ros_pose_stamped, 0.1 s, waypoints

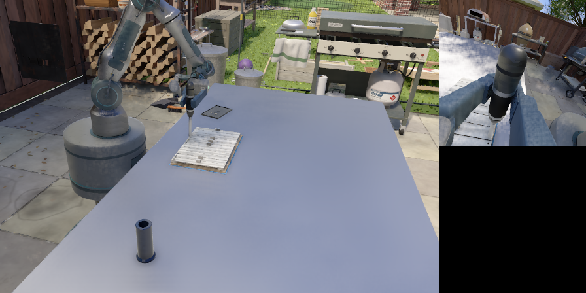R 378 -26 179, 0 -96 -26, -100 0 0, 26. Base. Camera 831 -1269 668, -21 87 -45, 97 26 4
pose: {position: {x: 0.3780, y: -0.0263, z: 0.1794}, orientation: {x: 0.561, y: -0.563, z: 0.428, w: 0.430}}
gripper: {position: 0.0264}
base: {forward: 0.0000, left: 0.0000, turn_left: 0.000}

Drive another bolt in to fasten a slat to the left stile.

pose: {position: {x: 0.3784, y: -0.0257, z: 0.1773}, orientation: {x: 0.566, y: -0.559, z: 0.431, w: 0.426}}
gripper: {position: 0.0000}
base: {forward: 0.0001, left: 0.0008, turn_left: 0.000}
